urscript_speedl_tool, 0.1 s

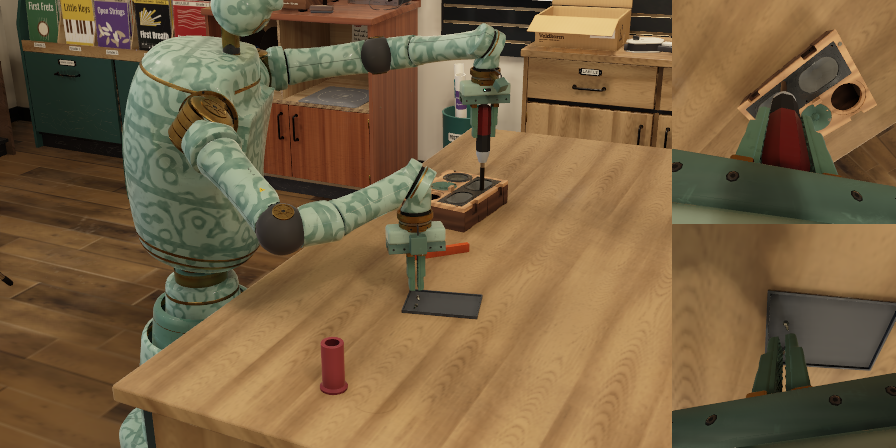R 132 812 1678, 1 100 -5, 100 -1 8, 6. L 328 643 2138, 0 100 1, -100 0 -6, 31. Base. Camera 855, -1 38 93, 100 3 0

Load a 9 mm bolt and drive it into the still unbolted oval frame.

speedl(in_tool([-0.001, 0.004, 0.004, 0.00, 0.00, 0.00]), a=5) # right
rq_move(237) # right
speedl(in_tool([0.000, 0.000, 0.000, 0.00, 0.00, 0.00]), a=5) # left
rq_move(213) # left
set_base([0.000, 0.000, 0.00])
